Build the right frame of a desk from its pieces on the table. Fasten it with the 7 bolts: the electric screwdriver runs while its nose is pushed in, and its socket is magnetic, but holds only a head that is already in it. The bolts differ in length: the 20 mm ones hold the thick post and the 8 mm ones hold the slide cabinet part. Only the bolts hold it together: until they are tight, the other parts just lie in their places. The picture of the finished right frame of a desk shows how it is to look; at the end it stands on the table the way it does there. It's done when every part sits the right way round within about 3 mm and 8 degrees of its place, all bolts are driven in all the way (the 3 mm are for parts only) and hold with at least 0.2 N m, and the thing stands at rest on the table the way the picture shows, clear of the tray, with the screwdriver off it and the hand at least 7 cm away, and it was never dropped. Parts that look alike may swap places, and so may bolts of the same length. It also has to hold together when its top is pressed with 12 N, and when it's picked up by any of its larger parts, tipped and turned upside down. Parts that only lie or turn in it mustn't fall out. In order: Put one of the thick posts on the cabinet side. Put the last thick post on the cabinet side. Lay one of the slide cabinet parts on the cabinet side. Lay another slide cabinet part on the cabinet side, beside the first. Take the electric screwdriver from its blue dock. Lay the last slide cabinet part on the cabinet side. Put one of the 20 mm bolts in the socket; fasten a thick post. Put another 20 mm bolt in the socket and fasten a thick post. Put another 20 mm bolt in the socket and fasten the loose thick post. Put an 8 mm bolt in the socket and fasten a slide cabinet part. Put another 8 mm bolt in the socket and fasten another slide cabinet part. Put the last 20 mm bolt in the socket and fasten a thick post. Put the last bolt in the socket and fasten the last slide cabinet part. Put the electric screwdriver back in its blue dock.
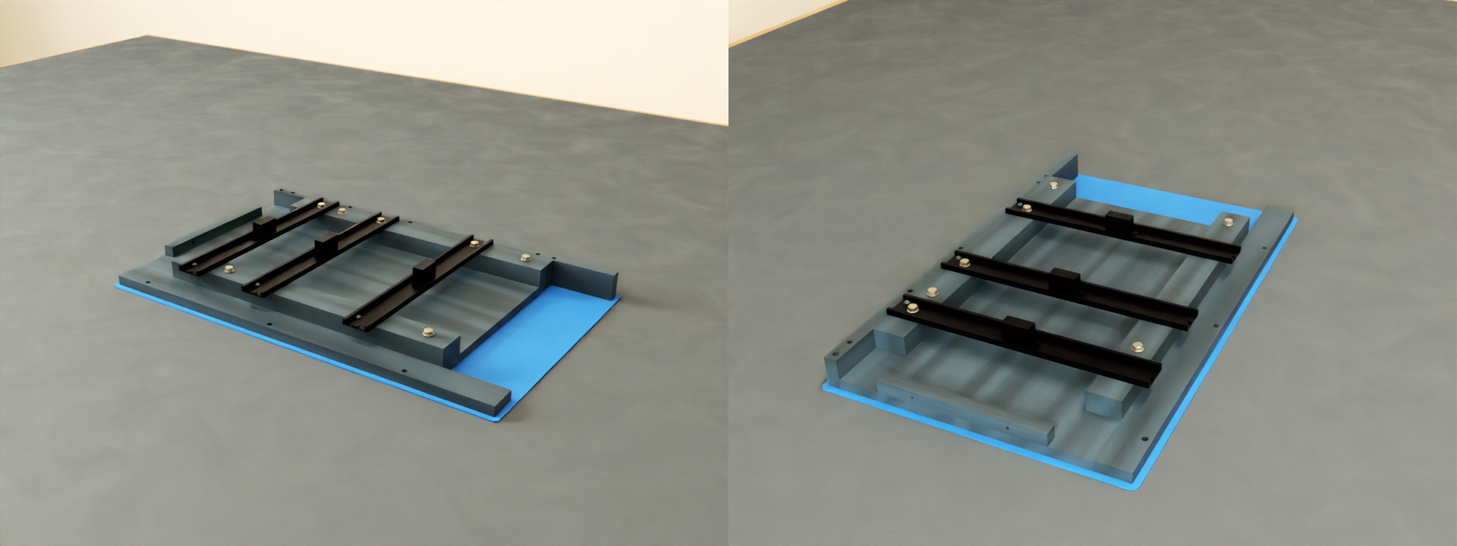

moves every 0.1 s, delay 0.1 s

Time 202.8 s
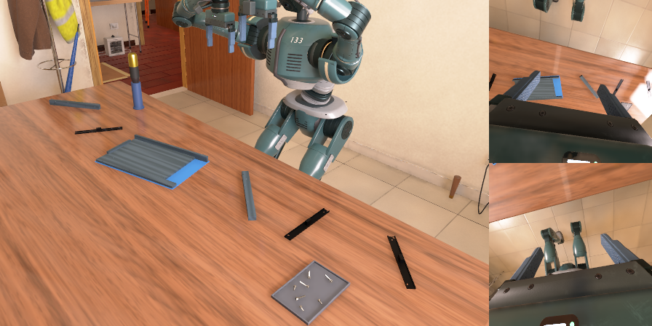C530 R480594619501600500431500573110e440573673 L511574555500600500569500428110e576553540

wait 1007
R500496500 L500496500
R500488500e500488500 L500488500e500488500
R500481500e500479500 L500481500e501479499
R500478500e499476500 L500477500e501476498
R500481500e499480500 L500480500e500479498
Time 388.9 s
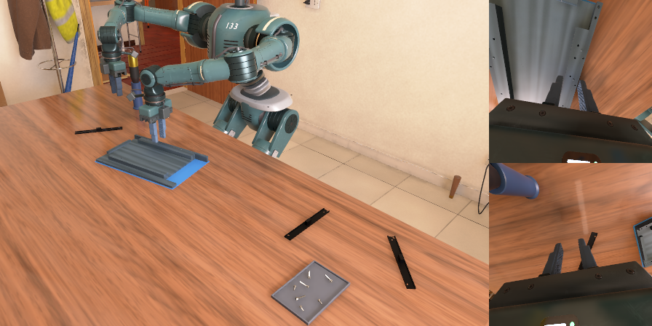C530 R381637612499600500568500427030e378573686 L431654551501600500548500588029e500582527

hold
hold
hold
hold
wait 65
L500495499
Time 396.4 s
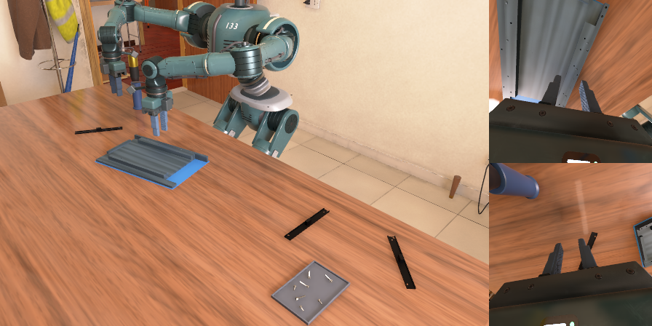C530 R381637612499600500568500427030e378573686 L436646547500600500529500596036e507577524

L536498472500461500500
L538500469500458500500
L539500468500457500500
L539501468500457500500
L540502468500456500500
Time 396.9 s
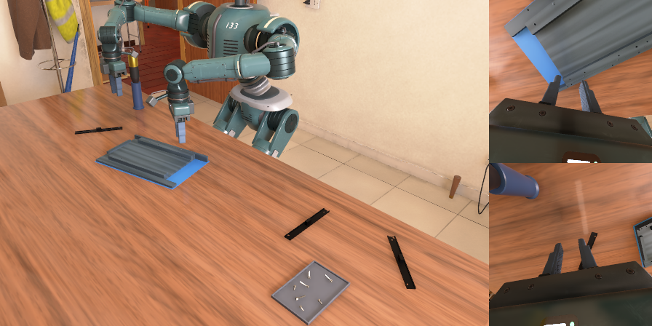C530 R381637612500600500568500427030e378573686 L457645529499600500452500588036e531577519

L542502469500457499500e543500503
Re501499499 L542501470500457499500
L542501469500456500500
L541501468500456500500
L538502467500457499500
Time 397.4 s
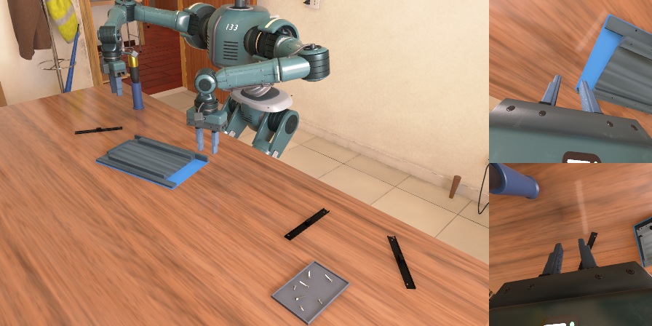C530 R382637612499600500568500427030e378572686 L481646512499600500403499522036e554579522

L536502467500458499500
L538503469500457500500
L539503469500457500500
L540502468500457500500
L540500469500457499500
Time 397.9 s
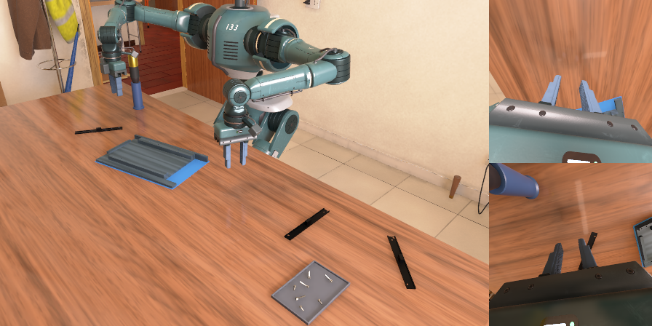C530 R381637612499600500568500427030e378572686 L502647494499600500417499444036e568582528

L541500468500456499500
L540501469499457500500
L538502471499458500500e509499506
L539502470500457500500
L540502469500456500500
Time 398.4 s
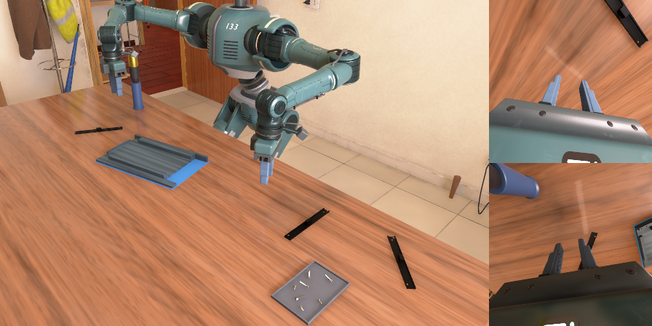C530 R381637612499600500568500427030e378572686 L524648477499600500486500401036e574583531

L542504468500457499500
L542505467500458499500
L538504470500461500500
L532503473499465500500
L522501479499474499500
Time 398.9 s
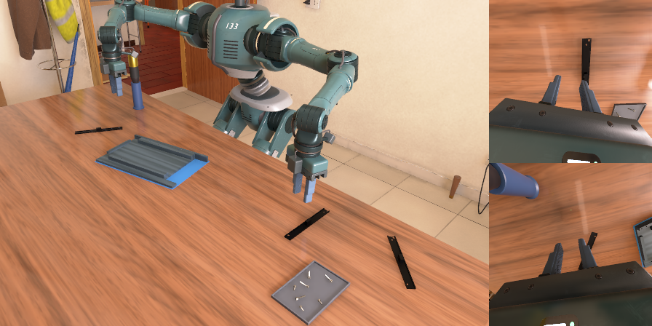C530 R381637612499600500568500427030e378572686 L544650461499600500560501420036e571584529

L515500486500483499500
L507499493500492500500
L503500498
hold
hold
hold
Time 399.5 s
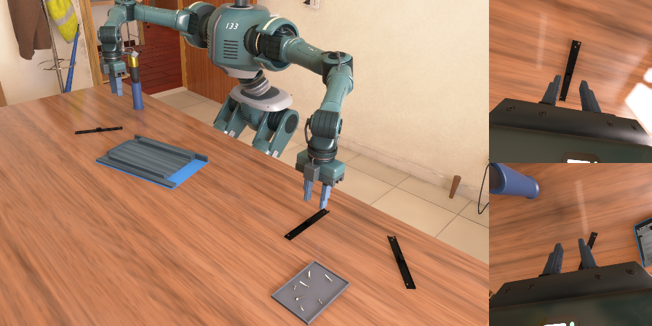C530 R381637612499600500568500427030e378572686 L549650457500600500572500431036e568584528

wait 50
L499503500
L499508501
L499515500499500499500
L499521499
L499523499
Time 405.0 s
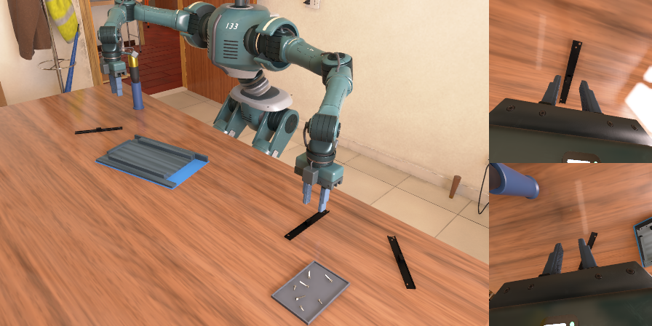C530 R381637612499600500568500427030e378572686 L548655457501600499572499430036e568586527

L500523500
L500518500
L499512500
L499506501
L499503500
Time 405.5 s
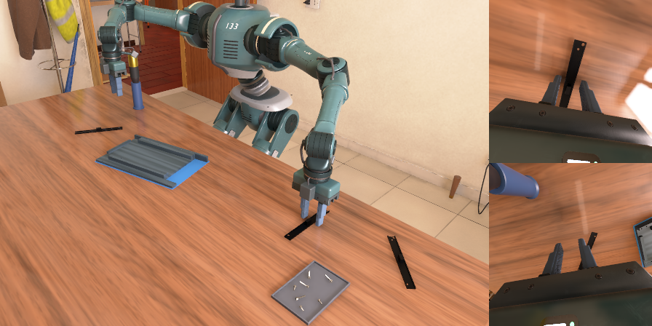C530 R381637612499600500568500427030e378572686 L548664457501600499572499430036e565588526

L500502500
R500500500
hold
L500501500500500500464
hold
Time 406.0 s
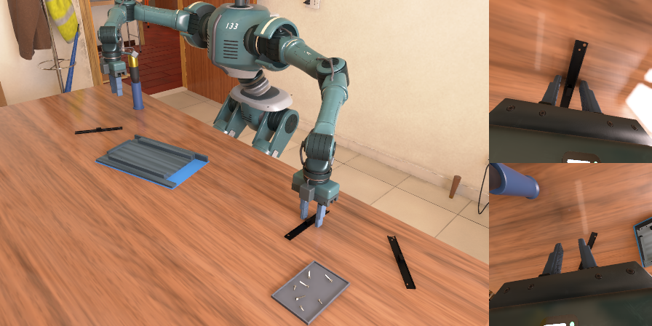C530 R381637612499600500568500427030e378572686 L548665457500600499572499430035e565588526

hold
hold
hold
hold
hold
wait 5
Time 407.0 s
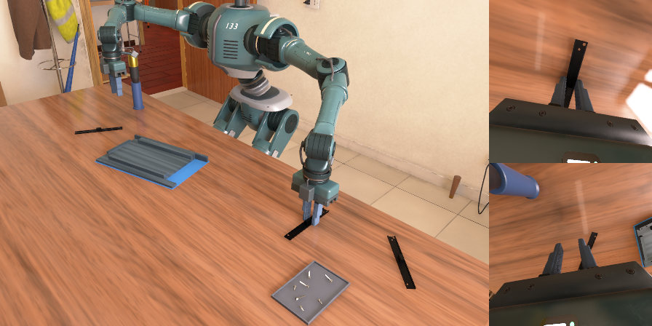C530 R381637612499600500568500427030e378572686 L547665457500600499572499430018e565588526

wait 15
L500498499
L500494499
L499485501500501500500
L498475503500503500500
L492471504500509500500
L485474506500518500500
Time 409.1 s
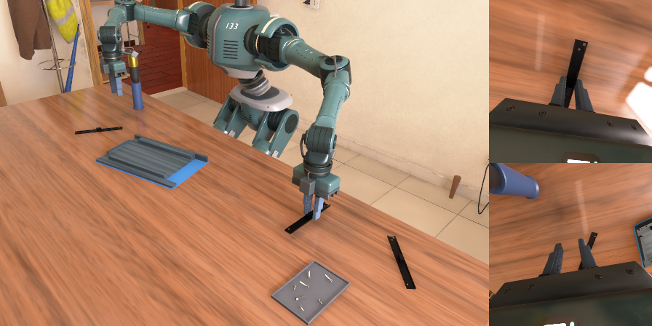C530 R381637612499600500568500427030e378572686 L547657457501600499569499428018e569585528

L477482513500529500500
L470491520500538500500
L466496523500544500500
L465498524501545500500
L463498525501547500500
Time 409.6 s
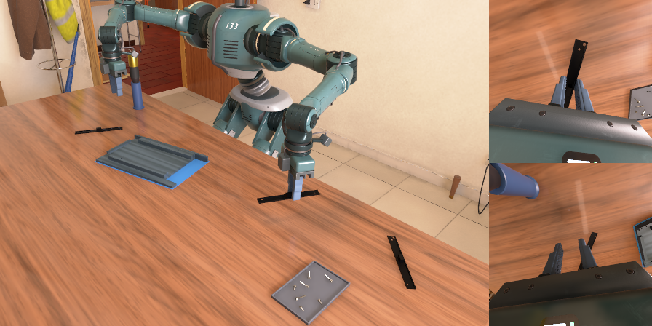C530 R381637612499600500568500427030e378572686 L532650467500600498509498400018e572584530

L461498525501547500500
L461498525501546500500e493496496
L462499525500546500500
L463500525500546500500
L462500524501547500500
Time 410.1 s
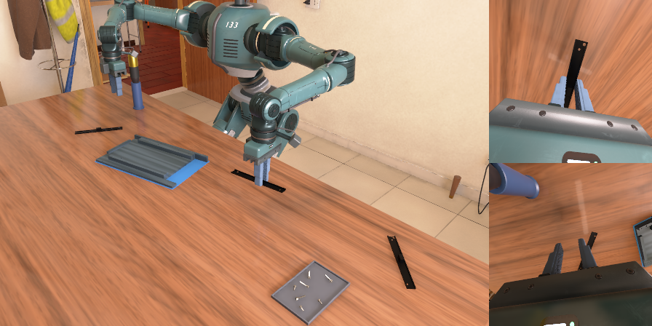C530 R381637612499600500568500427030e378571686 L512649480500600499428499430018e568583528

L461499523501548500500e483497492
Re500502500 L462499523500547500500
L462500524500546500500e479496491
Re500503500 L461500524501547500500
L460499523501547500500e473496491
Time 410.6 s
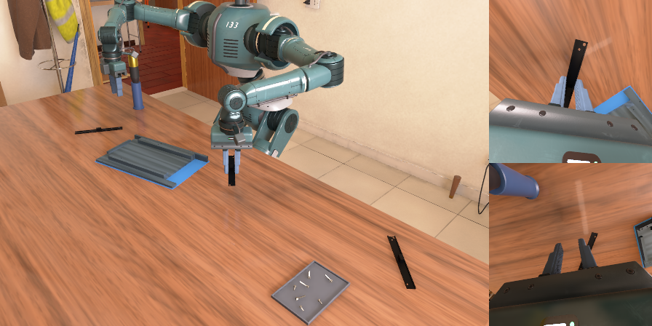C530 R381636612499600500568500427030e378571686 L490648493500600500401500513018e557583523

Re501503500 L459501523500547500500
L461499523500546501500e471496493
Re500502500 L464500524501547500500
L464498522500547500500e469495496
L463500523500548500500
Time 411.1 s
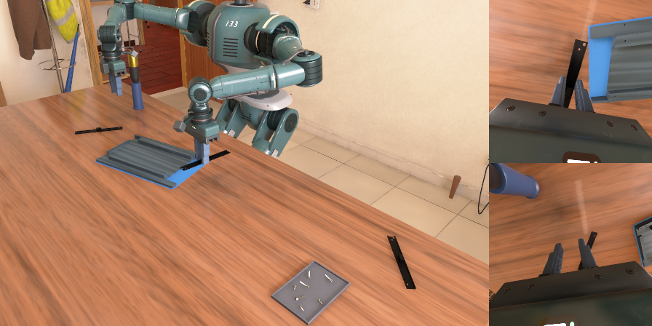C530 R382637612499600500568501427030e378572686 L469649506501600501449500586018e540582519

L462496523501547501500
L464498525501547500500
L465498525500546500500
L464498527500547500500e465497504
L464498526500547500500
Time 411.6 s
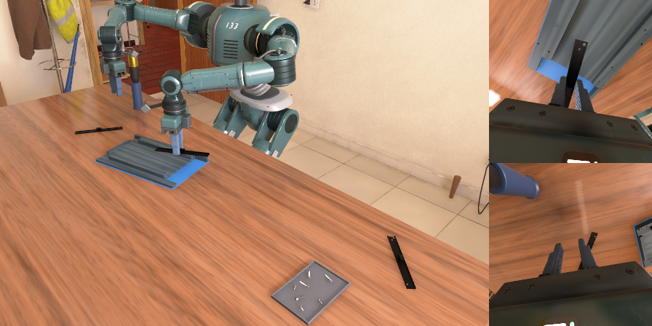C530 R381637612499600500568501427030e378572686 L448648521501600501536499593018e521581520

L463498524500547500500
L463499522501547501500
L463500522501547501500
L463500522500547500500
L462500523499547500500
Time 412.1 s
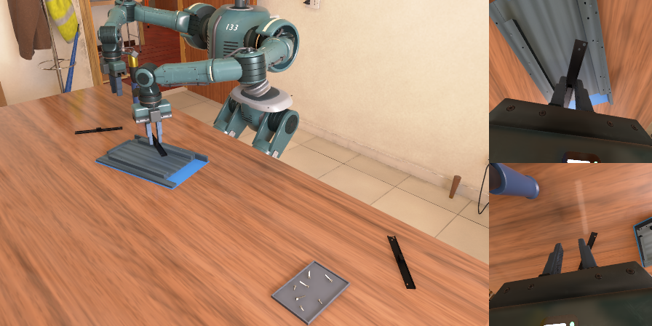C530 R381637612499600500568500427030e378573686 L428647534501600501595499530018e500583526

L464502523500545501500
L467503522500541501500
L475507517500532500500
L483513510500522500500
L492517504500512501500
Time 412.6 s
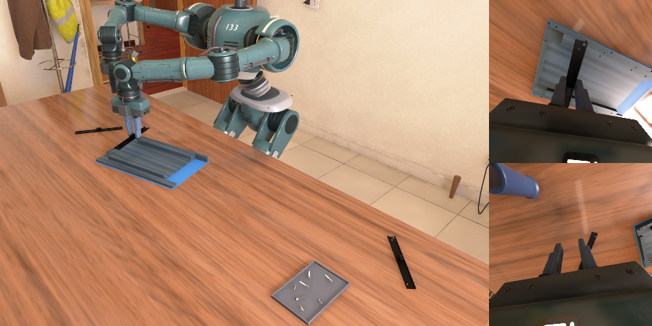C530 R381637612499600500568500427030e378573686 L411650546501600500591499458018e484586536

L498518501
L500514500
L500510500
hold
hold
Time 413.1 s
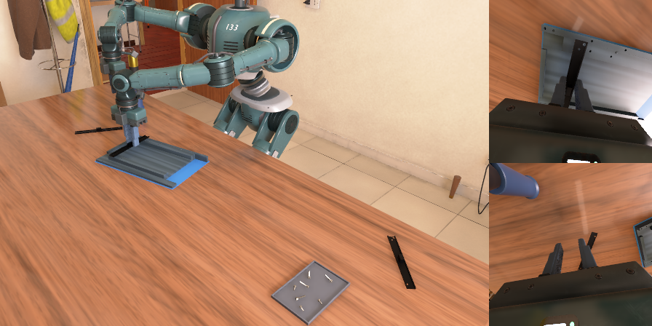C530 R381637612499600500568500427030e378573686 L410657546500600500588500452018e484590537

hold
L500500500
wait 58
L499501501
L499502501500501499500
L499503501
L500504500
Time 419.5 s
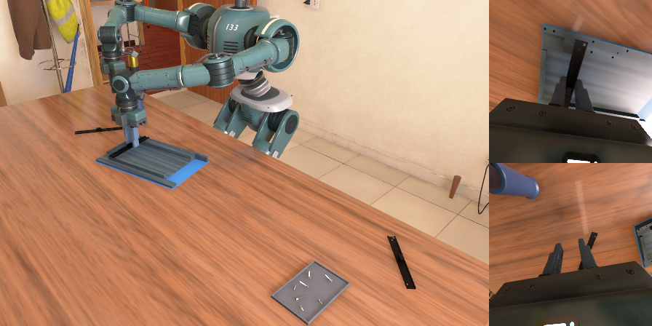C530 R381637612499600500568500427030e378573686 L410658547501600500587499451018e483590537

hold
L500502499
L500502500
L500502500
hold
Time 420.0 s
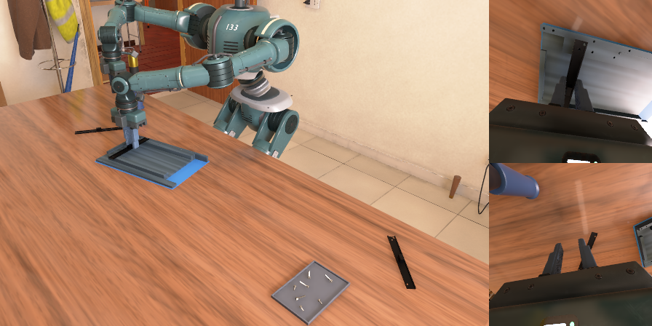C530 R381637612499600500568500427030e378573686 L410659547501600499587499451018e483590538

hold
hold
hold
hold
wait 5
L500501500500500500514
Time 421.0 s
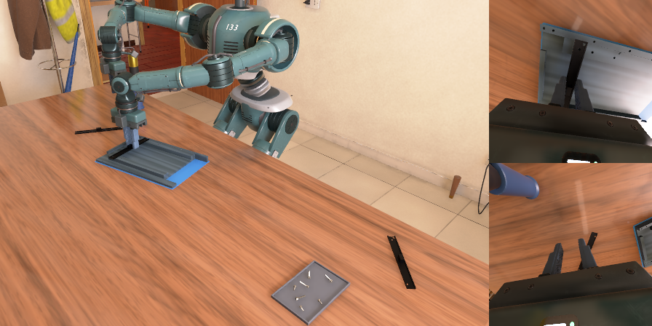C530 R381637612499600500568500427030e378573686 L410659547501600499587499452018e483590538

L500501500500500500509
hold
hold
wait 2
L500498499
L501494499
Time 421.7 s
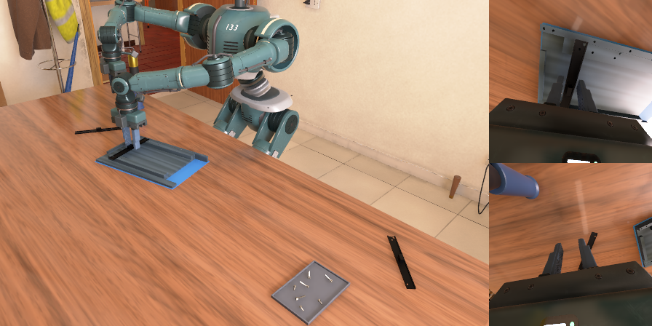C530 R381637612499600500568500427030e378573686 L410659547501600499587499452027e483590538

L501490500
L500487501
L499487501
L499489501
L500493501
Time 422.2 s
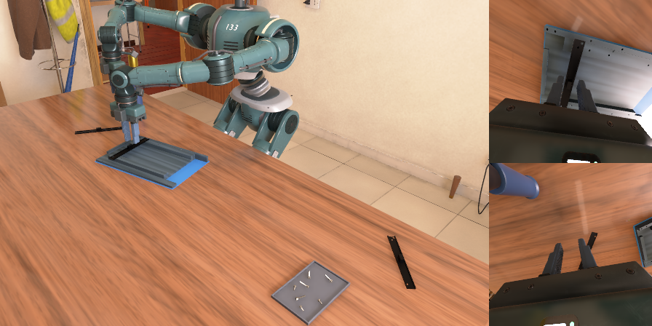C530 R381637612499600500568500427030e378573686 L410653547501600499588499452027e483587537

hold
L500499500
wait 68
L500498500
L500492500
L500485500
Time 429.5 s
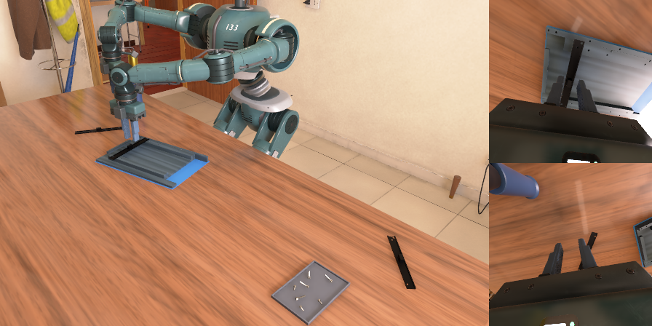C530 R381637612499600500568500427030e378573686 L410651547501600499587499452027e483586537

L501482500
L502484499
L501490499
hold
hold
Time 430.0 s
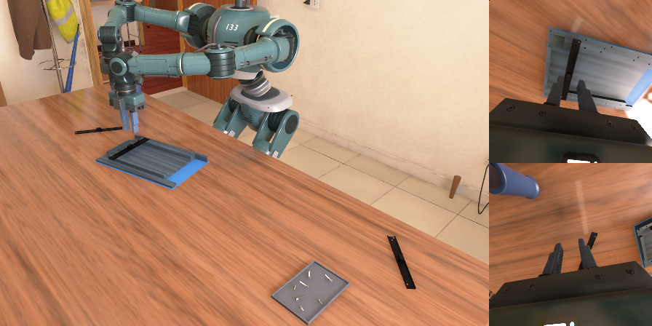C530 R381637612499600500568500427030e378573686 L410644547501600499588499452027e484583536

hold
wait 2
B500496500
B500490500
B500483500
B499477500
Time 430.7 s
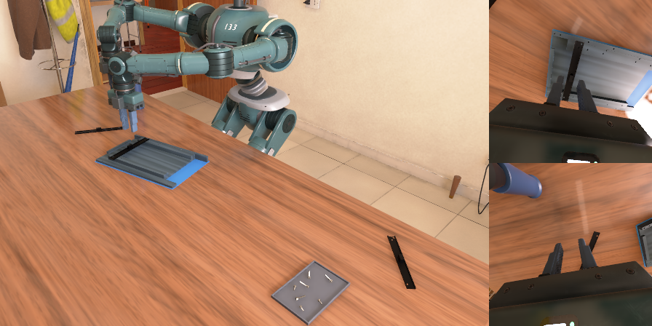C530 R379637615499600500568501427030e375573689 L408644549501600499587499452027e481583539

B499472500
B500469500
B500467500
B499467500
B499469500
